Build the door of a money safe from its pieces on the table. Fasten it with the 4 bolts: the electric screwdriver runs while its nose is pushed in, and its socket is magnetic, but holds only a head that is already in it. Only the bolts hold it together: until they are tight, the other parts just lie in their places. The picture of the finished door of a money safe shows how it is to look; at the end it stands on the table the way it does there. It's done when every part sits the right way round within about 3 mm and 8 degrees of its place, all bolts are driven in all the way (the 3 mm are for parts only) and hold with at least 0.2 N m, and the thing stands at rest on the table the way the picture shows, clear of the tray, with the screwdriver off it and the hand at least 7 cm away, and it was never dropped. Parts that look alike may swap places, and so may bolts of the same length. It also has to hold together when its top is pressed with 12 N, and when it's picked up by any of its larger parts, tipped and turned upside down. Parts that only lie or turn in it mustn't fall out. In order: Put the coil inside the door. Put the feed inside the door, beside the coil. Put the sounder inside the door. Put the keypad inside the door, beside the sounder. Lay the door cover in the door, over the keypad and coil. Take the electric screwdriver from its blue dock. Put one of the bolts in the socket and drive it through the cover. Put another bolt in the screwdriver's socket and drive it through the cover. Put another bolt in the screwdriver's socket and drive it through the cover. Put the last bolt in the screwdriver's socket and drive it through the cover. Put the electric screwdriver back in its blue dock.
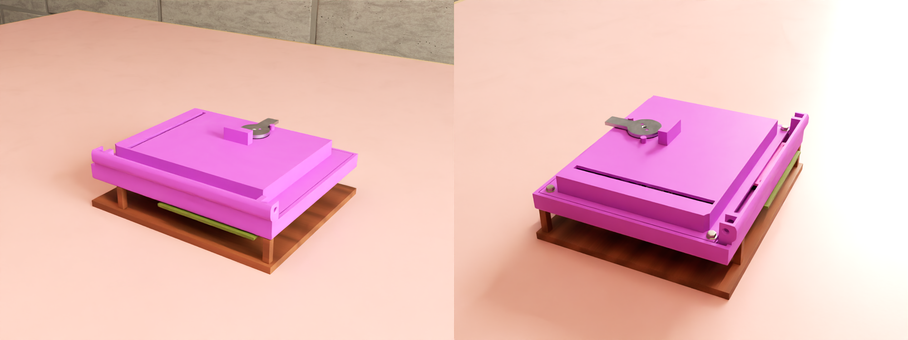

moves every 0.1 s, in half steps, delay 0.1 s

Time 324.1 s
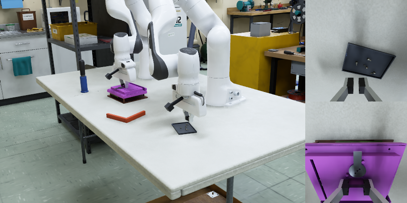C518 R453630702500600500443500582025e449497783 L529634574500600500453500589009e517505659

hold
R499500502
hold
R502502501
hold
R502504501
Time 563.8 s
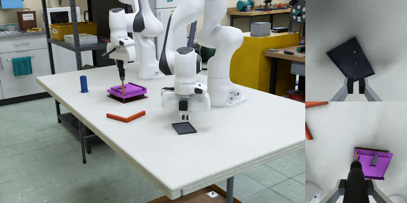C518 R453597677502600500432501574034e465491782 L526633577500600500596500471010e550489635

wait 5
R500502500
hold
hold
hold
hold
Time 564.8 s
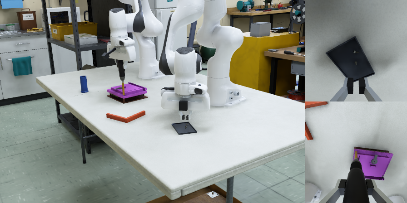C518 R453597677502600500432501574034e465491782 L526633577500600500596500471010e550489635

hold
hold
hold
hold
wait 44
L500506500
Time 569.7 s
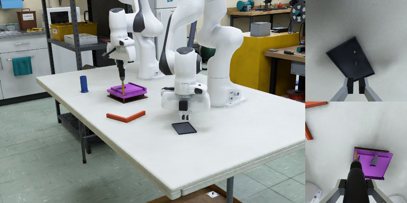C518 R453597677502600500432501574034e465491782 L526633577500600500596500471010e550489635

R499504502 L500520500
R499506502 L501532498500498500500
R499508502 L501536498
R502508501 L499530497500498500500
R502508501 L500524500
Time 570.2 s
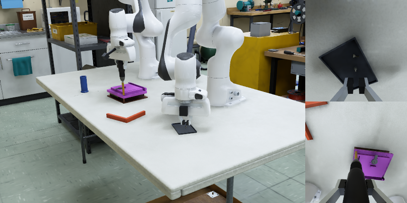C518 R453597677502600500432501574034e464491782 L526640577500600500596500472010e547493631

R502508501 L500516500
R499508502 L500512500
R499508502 L500506500
hold
R500508500 L499502502
